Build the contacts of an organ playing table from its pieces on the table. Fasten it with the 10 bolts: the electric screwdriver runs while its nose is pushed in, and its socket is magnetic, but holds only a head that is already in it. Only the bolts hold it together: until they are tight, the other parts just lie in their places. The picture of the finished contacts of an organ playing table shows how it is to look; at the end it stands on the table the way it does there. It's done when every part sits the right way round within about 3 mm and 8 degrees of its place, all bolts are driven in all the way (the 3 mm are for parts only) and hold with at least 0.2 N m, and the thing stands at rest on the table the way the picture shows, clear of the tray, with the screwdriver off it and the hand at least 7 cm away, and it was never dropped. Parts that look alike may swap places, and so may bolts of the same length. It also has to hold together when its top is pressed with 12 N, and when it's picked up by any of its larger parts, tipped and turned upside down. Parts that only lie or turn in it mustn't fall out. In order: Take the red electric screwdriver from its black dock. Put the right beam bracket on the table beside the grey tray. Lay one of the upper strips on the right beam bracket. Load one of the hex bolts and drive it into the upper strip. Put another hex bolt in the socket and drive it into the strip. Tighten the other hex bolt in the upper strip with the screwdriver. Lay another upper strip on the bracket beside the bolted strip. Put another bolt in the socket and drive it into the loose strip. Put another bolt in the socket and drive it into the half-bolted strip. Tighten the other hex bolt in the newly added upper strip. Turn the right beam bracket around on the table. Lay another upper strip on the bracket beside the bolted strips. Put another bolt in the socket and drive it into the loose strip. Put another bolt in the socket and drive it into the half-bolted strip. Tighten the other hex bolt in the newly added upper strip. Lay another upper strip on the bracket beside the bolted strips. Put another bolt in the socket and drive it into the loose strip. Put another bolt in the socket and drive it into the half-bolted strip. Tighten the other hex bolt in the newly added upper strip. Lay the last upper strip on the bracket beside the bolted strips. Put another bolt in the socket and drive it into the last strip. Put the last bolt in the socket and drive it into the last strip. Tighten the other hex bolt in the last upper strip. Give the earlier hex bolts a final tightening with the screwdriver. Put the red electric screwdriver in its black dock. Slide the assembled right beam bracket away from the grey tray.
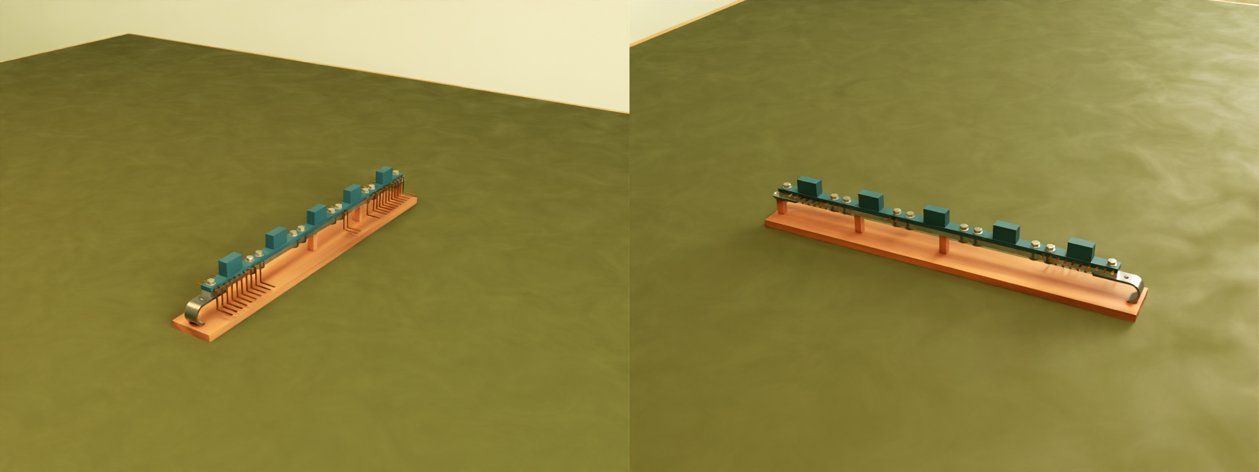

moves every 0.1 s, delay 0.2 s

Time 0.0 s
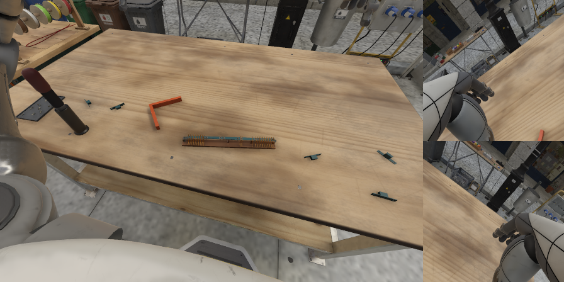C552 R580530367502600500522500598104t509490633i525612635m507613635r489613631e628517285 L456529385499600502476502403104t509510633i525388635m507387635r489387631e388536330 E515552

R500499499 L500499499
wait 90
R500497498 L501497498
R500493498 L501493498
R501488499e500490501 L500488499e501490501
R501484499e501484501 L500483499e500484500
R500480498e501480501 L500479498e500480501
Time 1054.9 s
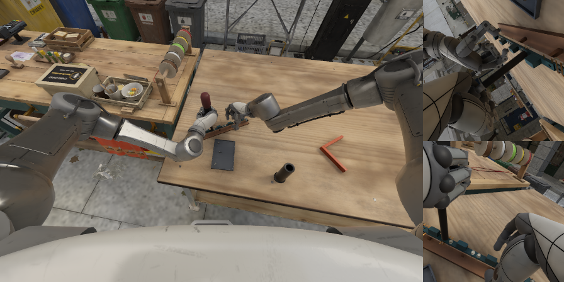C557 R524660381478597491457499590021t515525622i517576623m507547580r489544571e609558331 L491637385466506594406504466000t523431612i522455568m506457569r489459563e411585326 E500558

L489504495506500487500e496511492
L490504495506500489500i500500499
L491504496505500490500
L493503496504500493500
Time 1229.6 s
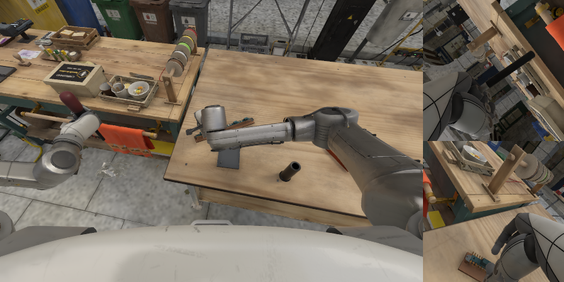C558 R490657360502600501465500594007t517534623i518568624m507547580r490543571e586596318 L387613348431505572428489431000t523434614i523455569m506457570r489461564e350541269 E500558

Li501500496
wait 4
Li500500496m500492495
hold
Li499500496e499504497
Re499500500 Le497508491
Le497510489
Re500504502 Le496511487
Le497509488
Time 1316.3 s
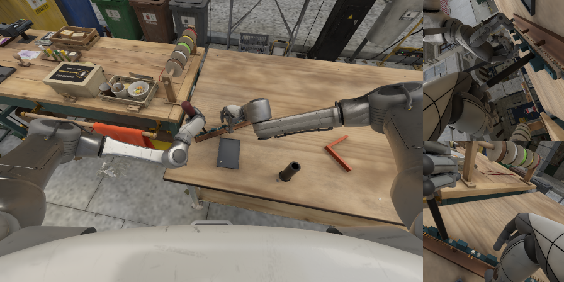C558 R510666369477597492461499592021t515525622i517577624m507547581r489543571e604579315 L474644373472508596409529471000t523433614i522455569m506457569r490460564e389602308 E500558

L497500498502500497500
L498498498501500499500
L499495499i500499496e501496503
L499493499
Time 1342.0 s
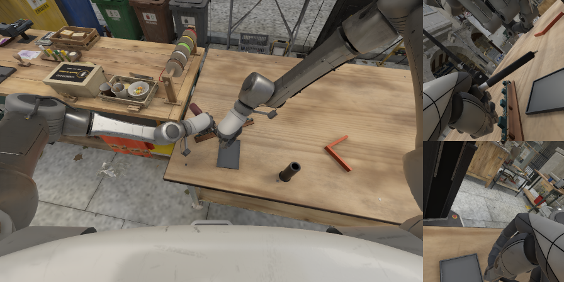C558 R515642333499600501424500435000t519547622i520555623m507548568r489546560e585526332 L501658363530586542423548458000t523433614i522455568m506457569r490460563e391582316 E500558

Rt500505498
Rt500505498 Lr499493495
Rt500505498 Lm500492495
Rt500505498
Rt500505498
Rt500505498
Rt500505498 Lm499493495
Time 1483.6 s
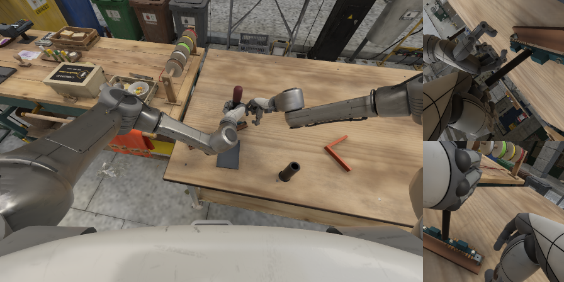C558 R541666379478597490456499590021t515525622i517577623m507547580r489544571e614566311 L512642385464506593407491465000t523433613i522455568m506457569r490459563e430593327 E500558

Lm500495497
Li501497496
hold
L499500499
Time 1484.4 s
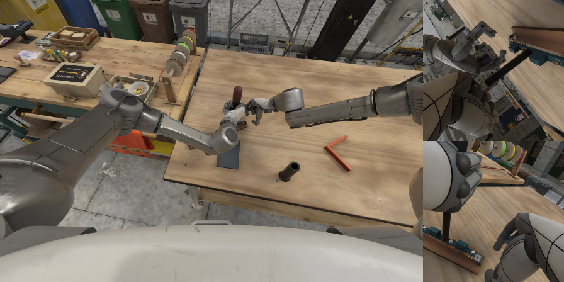C558 R541666379478597490456499590021t515525622i517577623m507547580r489544571e614566311 L512643385463506593407491464000t523433613i522455568m506457569r489459563e430593327 E500558

hold
hold
L499501499
hold
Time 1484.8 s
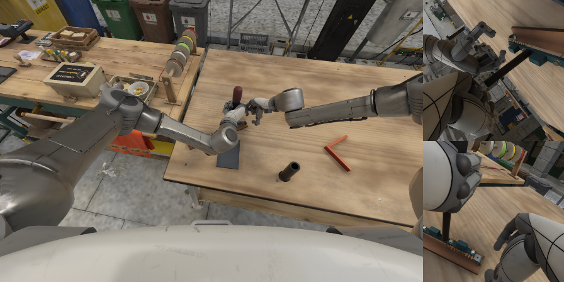C558 R541666380478597490456499590021t515525622i517577623m507547580r489544571e614566311 L512643385464507593407491464000t523433613i522455568m506457569r489459563e430593327 E500558

hold
hold
hold
hold
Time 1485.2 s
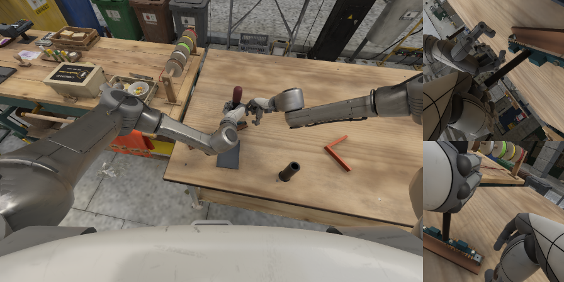C558 R541666380478597490456499590021t515525622i517577623m507547580r489544571e614566311 L512643385464507593407491464000t523433613i522455568m506457569r489459563e430593327 E500558

hold
hold
hold
hold
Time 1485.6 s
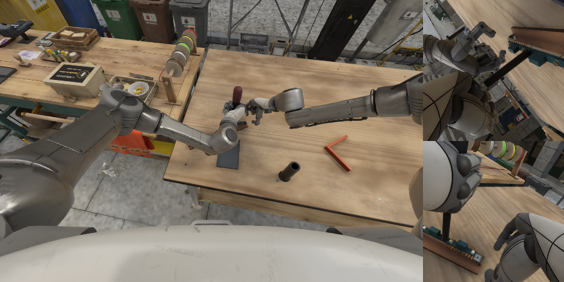C558 R541666380478597490456499590021t515525622i517577623m507547580r489544571e614566311 L512643385464507593407491464000t523433613i522455568m506457569r489459563e430593327 E500558

hold
hold
Li500497497
Lr500494496
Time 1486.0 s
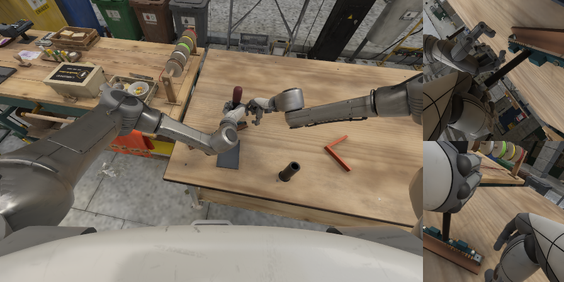C558 R541666380478597490456499590021t515525622i517577623m507547580r489544571e614566311 L512643385464507593407491464000t523433613i522455568m506457569r489459563e430593327 E500558

hold
hold
hold
hold
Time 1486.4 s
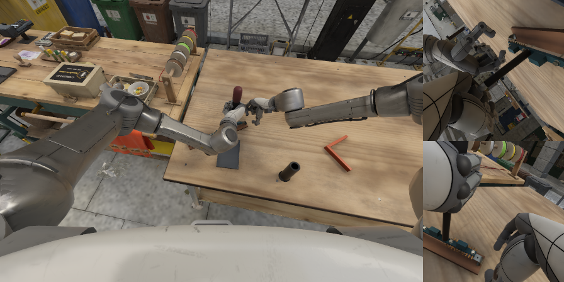C558 R541666380478597490456499590021t515525622i517577623m507547580r489544571e614566311 L512643385464507593407491464000t523433613i522455568m506457569r490459563e430593327 E500558

hold
Lr499494496
hold
hold
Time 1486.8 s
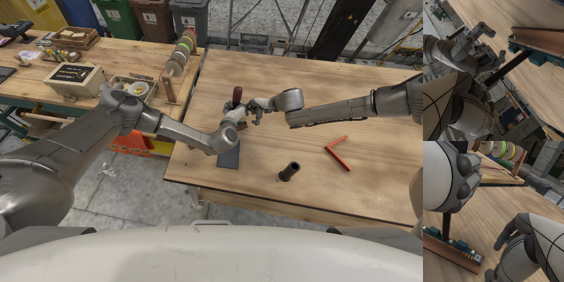C558 R541666380478597490456499590021t515525622i517577623m507547580r489544571e614566311 L512643385464507593407491464000t523433613i522455568m506457569r490459563e430593327 E500558

hold
hold
hold
hold
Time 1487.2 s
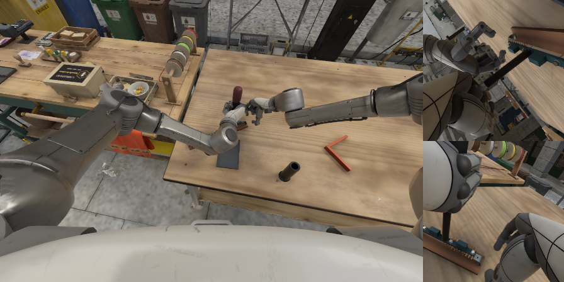C558 R541666380478597490456499590021t515525622i517577623m507547580r489544571e614566311 L512643385464507593407491464000t523433613i522455568m506457569r489459563e430593327 E500558

hold
hold
Li501498497
hold
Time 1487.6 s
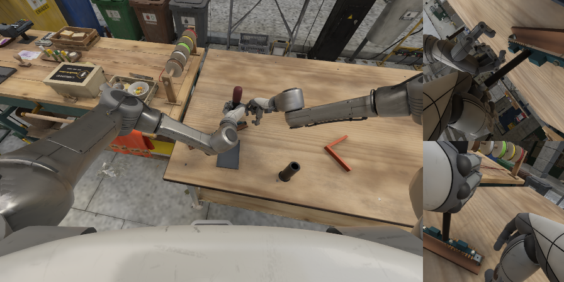C558 R541666380478597490456499590021t515525622i517577623m507547580r489544571e614566311 L512643385464507593407491464000t523433613i522455568m506457569r489459563e430593327 E500558

hold
hold
hold
hold
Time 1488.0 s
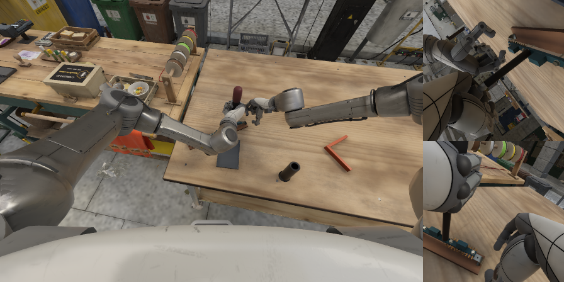C558 R541666380478597490456499590021t515525622i517577623m507547580r489544571e614566311 L512643385464507593407491464000t523433613i523455568m506457569r489459563e430593327 E500558

hold
hold
hold
hold
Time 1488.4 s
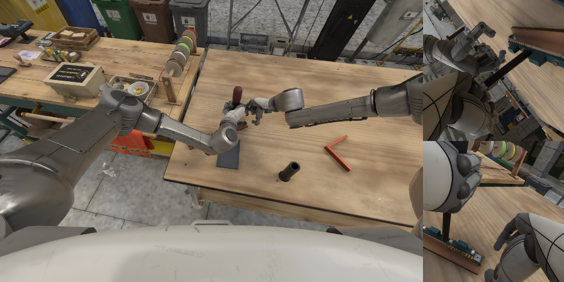C558 R541666380478597490456499590021t515525622i517577623m507547580r489544571e614566311 L512643385464507593407491464000t523433613i523455568m506457569r489459563e430593327 E500558

Li500497496
hold
hold
hold
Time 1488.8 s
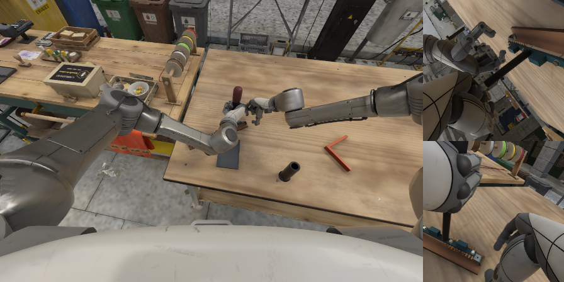C558 R541666380478597490456499590021t515525622i517577623m507547580r489544571e614566311 L512643385464507593407491464000t523433613i522455568m506457569r489459563e430593327 E500558

hold
hold
hold
hold
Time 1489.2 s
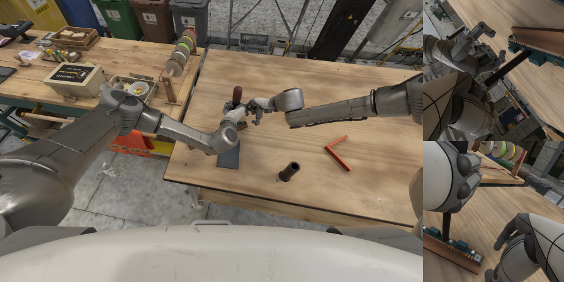C558 R541666380478597490456499590021t515525622i517577623m507547580r489544571e614566311 L512643385464507593407491464000t523433613i522455568m506457569r489459563e430593327 E500558

hold
hold
L499503499
L499505498i500497497
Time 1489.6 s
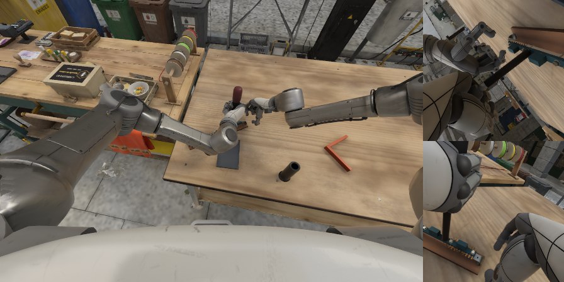C558 R541666380478597490456499590021t515525622i517577623m507547580r489544571e614566311 L512643385464507593407491464000t523433613i522455568m506457569r489459563e430593327 E500558

L499504498
hold
L500502499501501501500m500495498
Lr499494497e503499502
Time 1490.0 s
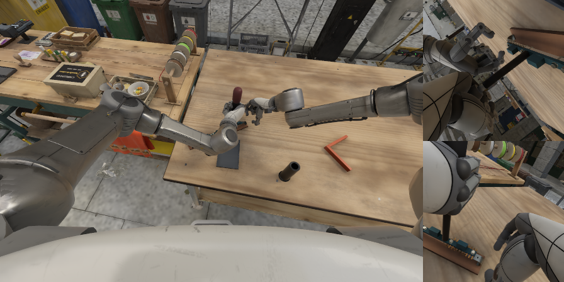C559 R542666382478597490455499589021t515525622i517577623m507547580r489544571e616566314 L513644387462507592408492463000t523433613i522455568m506457568r489460562e432594328 E500558

hold
hold
hold
hold
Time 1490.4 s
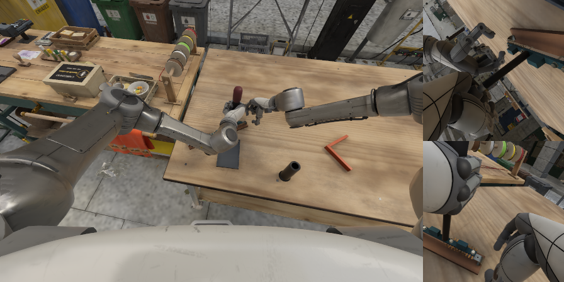C559 R542665382478597490455499589021t515525622i517577623m507547580r489544571e616565314 L513643387463507593407491464000t523433613i522455568m506457569r489459563e432592328 E500558

hold
L499501499
L499500499
L499499498
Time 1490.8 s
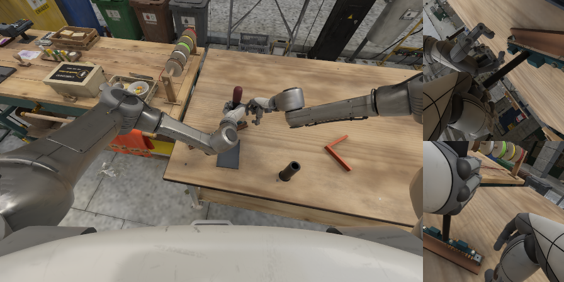C559 R542665382478597490455499589021t515525622i517577623m507547580r489544571e616565314 L513643387463507593407491464000t523433613i522455568m506457569r489459563e432592328 E500558

L499498498r500494496
L499498499
hold
hold
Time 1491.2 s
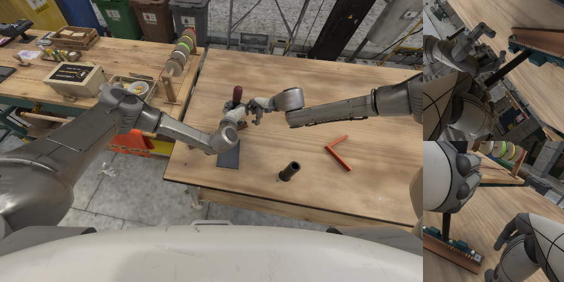C558 R541666380478597490456499590021t515525622i517577623m507547580r489544571e614565311 L512642385464507593407491465000t523433613i522455568m506457569r489459563e430592327 E500558

hold
hold
Li500497496
hold
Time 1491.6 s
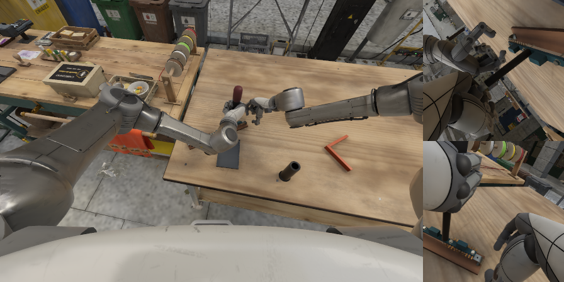C558 R541666380478597490456499590021t515525622i517577623m507547580r489544571e614565311 L512642385464507593407491465000t523433613i522455568m506457569r489459563e430592327 E500558

hold
hold
hold
hold
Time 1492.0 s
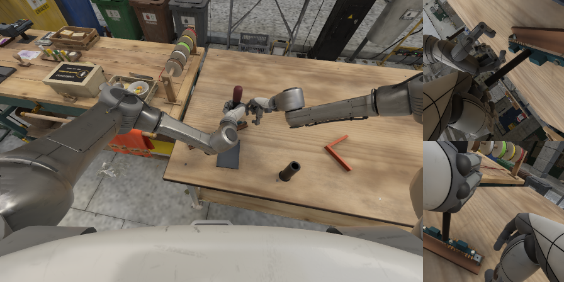C558 R541666380478597490456499590021t515525622i517577623m507547580r489544571e614565311 L512642385464506593407491465000t523433613i522455568m506457569r489459563e430592327 E500558

hold
hold
hold
Lm500495497
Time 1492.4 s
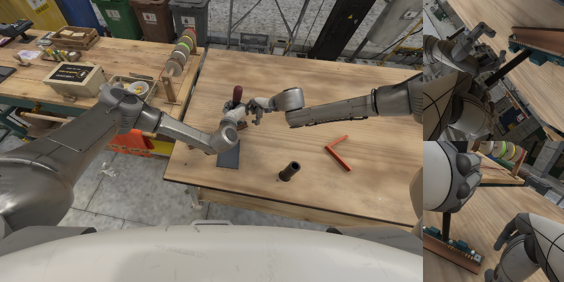C558 R541666380478597490456499590021t515525622i517577623m507547580r489544571e614565311 L512642385464506593407491465000t523433613i522455568m506457569r489459563e430592327 E500558

hold
hold
hold
hold
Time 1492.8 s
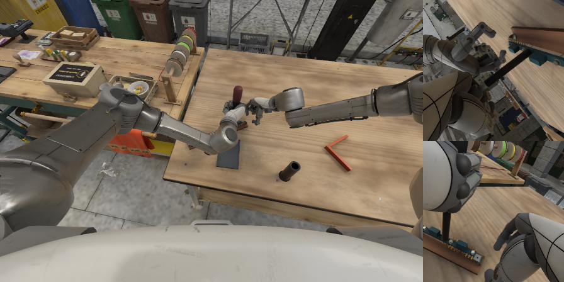C558 R541666380478597490456499590021t515525622i517577623m507547580r489544571e614565311 L512642385464506593407491465000t523433613i522455568m506457569r489459563e430592327 E500558

hold
hold
hold
Li501498496
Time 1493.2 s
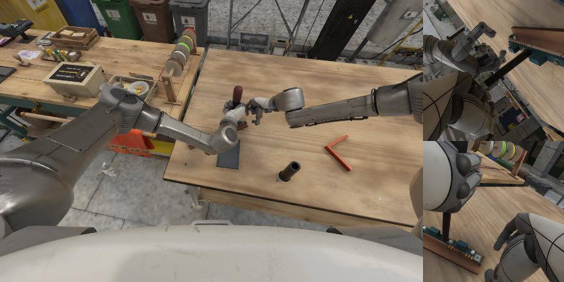C558 R541666380478597490456499590021t515525622i517577623m507547580r489544571e614565311 L512642385464506593407491465000t523433613i522455568m506457569r489459563e430592327 E500558

hold
hold
Lr499494497
hold
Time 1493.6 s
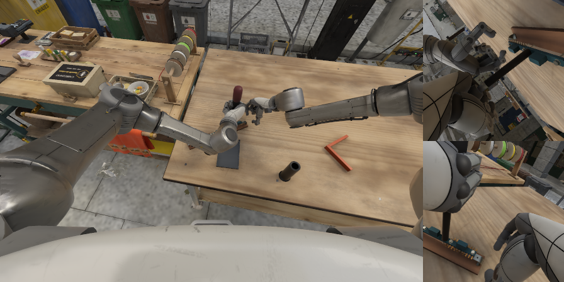C558 R541666380478597490456499590021t515525622i517577623m507547580r489544571e614565311 L512642385464506593407491464000t523433613i523455568m506457569r490460563e431592327 E500558

Li500497496
hold
hold
hold
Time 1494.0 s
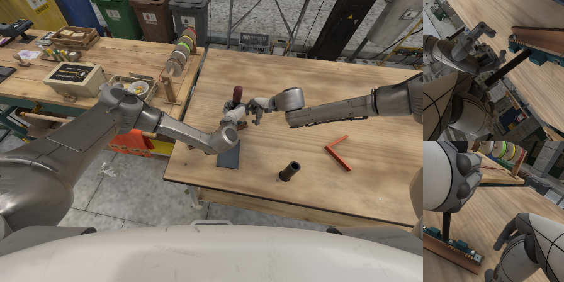C558 R541666379478597490456499590021t515525622i517577623m507547580r489544571e614565311 L512642385464506593407491464000t523433613i522455568m506457569r489459563e431592327 E500558

hold
hold
Lr499494496
Lm500495496
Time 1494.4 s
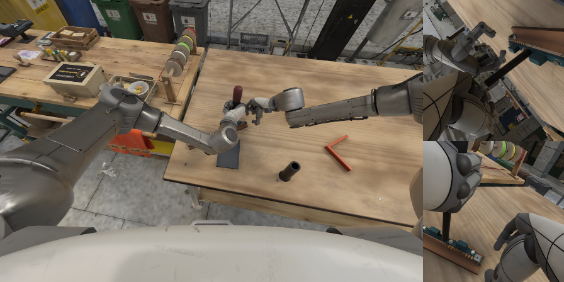C558 R541666379478597490456499590021t515525622i517577623m507547580r489544571e614565311 L512642385464506593407491464000t523433613i522455568m506457569r489459563e431592327 E500558

hold
hold
hold
hold
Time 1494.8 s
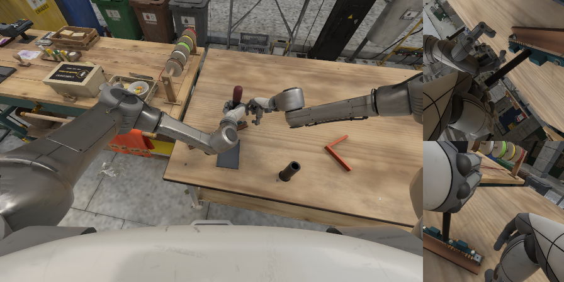C558 R541666380478597490456499590021t515525622i517577623m507547580r489544571e614565311 L512642385464506593407491464000t523433613i522455568m506457569r489460563e431592327 E500558

hold
Lr500494496
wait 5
Lm500495497
L497500498502500498500
L494500496503500495500
L491501495505500492500r499494497
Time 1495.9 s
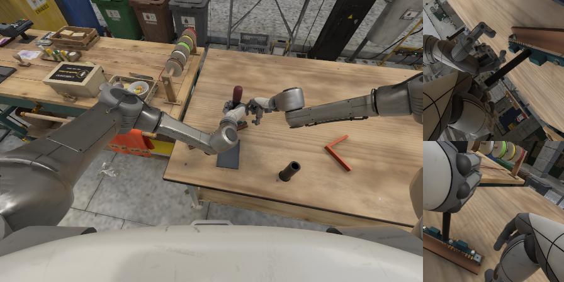C558 R541666380478597490456499590021t515525622i517577623m507547580r489544571e614565311 L512642385464506593407491465000t523433613i522455568m506457569r489460563e430592327 E500558

L489502494506500489500
L488502493506500488500
L487503493507500488500e494510493
L487503493507500488500m499495497
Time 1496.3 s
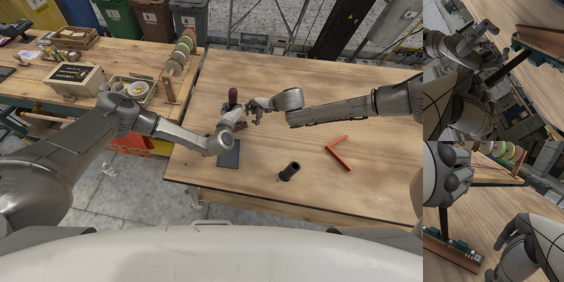C558 R541666379478597490456499590021t515525622i517577623m507547580r489544571e614565311 L509642384465506593407504464000t523433613i522455568m506457569r489459563e427595325 E500558

L488504493507500488500
L489504494506500489500
L490504494505500491500i500497497
L492503496504500493500
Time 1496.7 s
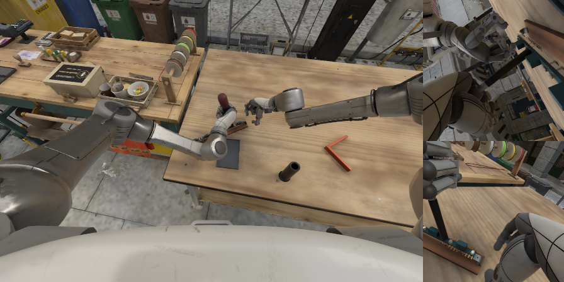C558 R541666379478597490456499590021t515525622i517577623m507547580r489544571e614566311 L504644382465504594409525465000t523433613i522455568m505457569r489459563e423600322 E500558

L495502497503500496500m500495497
L497499498
L498497498500500500500
L498495499
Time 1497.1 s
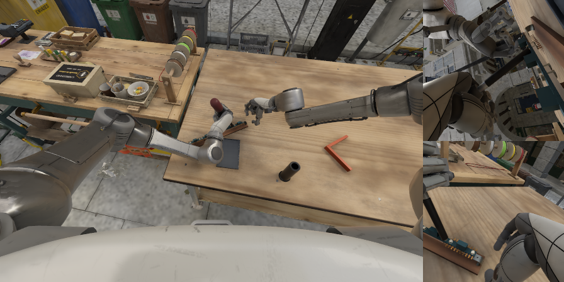C558 R541666379478597490456499590021t515525622i517577623m507547580r489544571e614566311 L501645380466503594413537467000t523433613i522455568m505456569r489459563e422604320 E500558

L498493499r500494496
L498493498i500498496m501495496
L498494498
hold
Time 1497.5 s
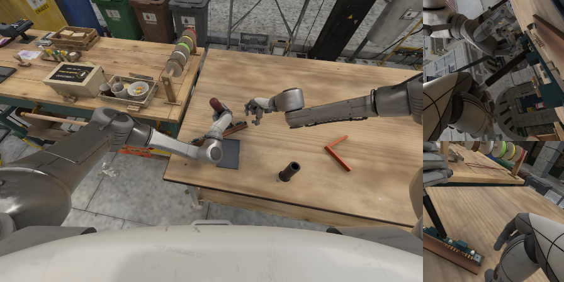C559 R541666379478597490456499590021t515525622i517577623m507547580r489544571e614566311 L501644380466502594413537467000t523433613i522455568m505456569r489459563e421603320 E500558

hold
Lr499494496
hold
Lm499495497
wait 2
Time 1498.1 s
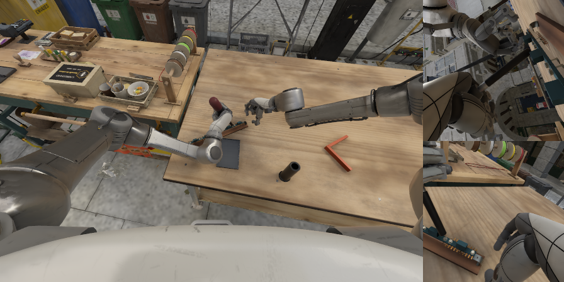C558 R541666379478597490456499590021t515525622i517577623m507547580r489544571e614566311 L501643380466502594413537467000t523433613i522455568m506457569r489460563e421603320 E500558

hold
hold
hold
hold
hold
hold
hold
Lm500495497r499494497
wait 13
Lm501495496
hold
Lr500494496
hold
Lm500495497
hold
Lm499495497r499494496
hold
hold
hold
hold
hold
hold
hold
hold
hold
hold
hold
Lr499493497
hold
hold
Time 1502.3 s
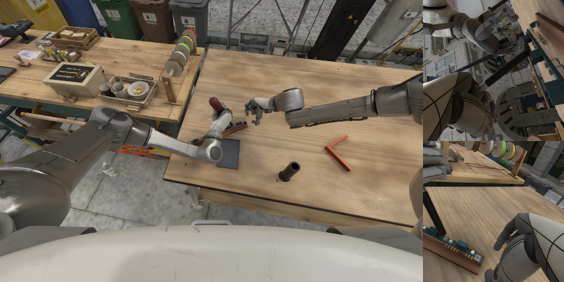C558 R541666379478597490456499590021t515525622i517577623m507547580r489544571e614566311 L501643380466502594413537467000t523433613i522455568m506457569r489460563e421603320 E500558

hold
Lr499494496
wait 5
Li500497497
hold
hold
hold
hold
Lr500494496
hold
Lm501495496
hold
hold
hold
hold
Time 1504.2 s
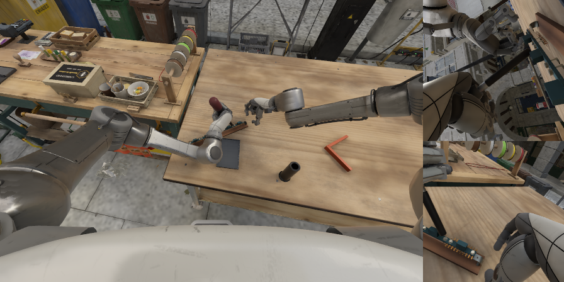C558 R541666379478597490456499590021t515525622i517577623m507547580r489544571e614566311 L501643380466502594413537467000t523433613i523455568m506457569r489460563e421603320 E500558

Lm499495497
hold
Li501498496
hold
hold
Lr499494496
hold
hold
Li500497496
hold
Lr499493497
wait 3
L500496499499500502500i500497496
L501492500497500505500e501491507
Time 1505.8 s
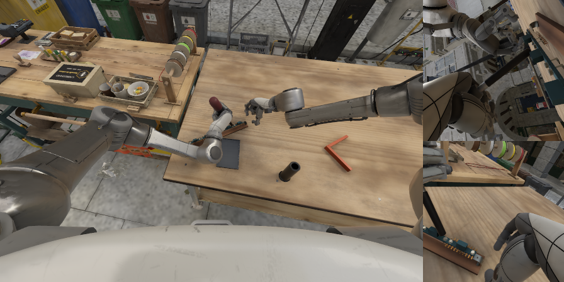C558 R541666379478597490456499590021t515525622i517577623m507547580r489544571e614566311 L501643380466502594413537467000t523433613i522455568m506457569r489459563e421603320 E500558

L501488500495500509500
L500485500492500515500
L500487500490500519500m500495496r499494496
L501494500490500520500e500478511
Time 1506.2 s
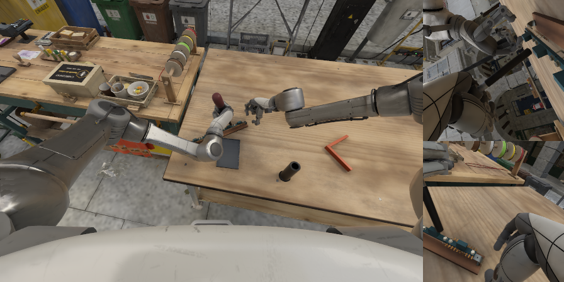C559 R541666379478597490456499590021t515525622i517577623m507547580r489544571e614566311 L501640380465502594410525466000t523433613i522455568m506457569r489459563e420599322 E500558

L501501500491501517500
L502505500493501511500
L501505499495500506500
L500503498
